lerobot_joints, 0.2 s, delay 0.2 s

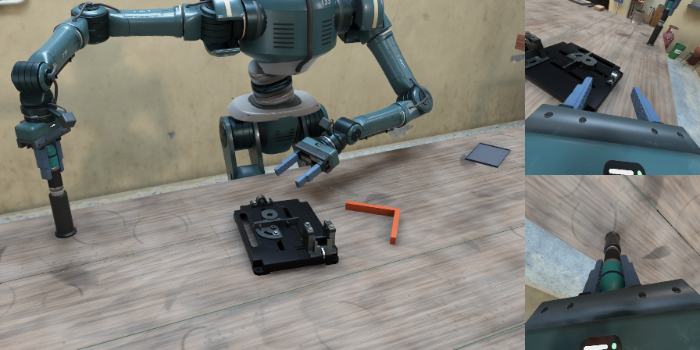R joints 72 100 -83 75 -84 80 -75, 274 -683 164, 0 0 -100, 76 -65 0, 30. L joints 33 22 -76 104 -141 21 -2, 359 -146 84, 24 -91 -34, -97 -26 0, 70. Torso joints 394. Base. Camera 1364 -634 655, -82 34 -45, 38 92 0
{"right_j1.pos": 72.0, "right_j2.pos": 100.2, "right_j3.pos": -83.5, "right_j4.pos": 75.1, "right_j5.pos": -83.9, "right_j6.pos": 80.2, "right_j7.pos": -75.2, "right_grip.pos": 27, "left_j1.pos": 33.2, "left_j2.pos": 22.1, "left_j3.pos": -75.8, "left_j4.pos": 104.2, "left_j5.pos": -140.9, "left_j6.pos": 21.3, "left_j7.pos": -1.9, "left_grip.pos": 64, "t1.pos": 393.7, "forward.pos": 0.0, "left.pos": 0.0, "turn_left.pos": 0.0}

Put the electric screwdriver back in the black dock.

{"right_j1.pos": 71.9, "right_j2.pos": 100.4, "right_j3.pos": -83.8, "right_j4.pos": 75.2, "right_j5.pos": -83.7, "right_j6.pos": 79.5, "right_j7.pos": -75.6, "right_grip.pos": 40, "left_j1.pos": 33.2, "left_j2.pos": 22.2, "left_j3.pos": -75.8, "left_j4.pos": 104.2, "left_j5.pos": -140.9, "left_j6.pos": 21.3, "left_j7.pos": -1.9, "left_grip.pos": 64, "t1.pos": 393.6, "forward.pos": 0.0, "left.pos": -0.2, "turn_left.pos": 0.0}
